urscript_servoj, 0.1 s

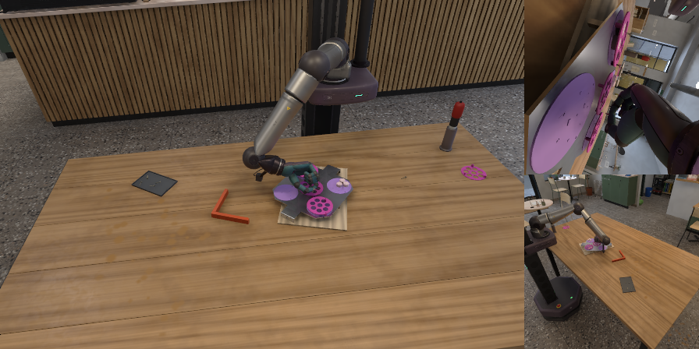R joints 26 77 -27 69 -103 -103 -46, 546 -167 57, 71 53 -46, -60 80 0, 0, tips 18 39 106, 19 51 108, 6 43 72, -10 40 64, -22 39 57. Torso joints 687. Base. Camera 1454 -401 877, -78 5 -62, 10 99 -4
servoj([0.4533, 1.3410, -0.4656, 1.2031, -1.7989, -1.7979, -0.8059])
rq_move(255)
set_thumb([0.018, 0.039, 0.106])
set_index([0.019, 0.051, 0.108])
set_middle([0.006, 0.043, 0.072])
set_ring([-0.010, 0.040, 0.064])
set_little([-0.022, 0.039, 0.057])
set_torso([0.687])
set_base([0.000, 0.000, 0.0000])

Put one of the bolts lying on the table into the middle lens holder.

servoj([0.4693, 1.3673, -0.4508, 1.1862, -1.7928, -1.7995, -0.8319])
set_thumb([0.018, 0.040, 0.105])
set_index([0.019, 0.050, 0.108])
set_little([-0.021, 0.039, 0.057])
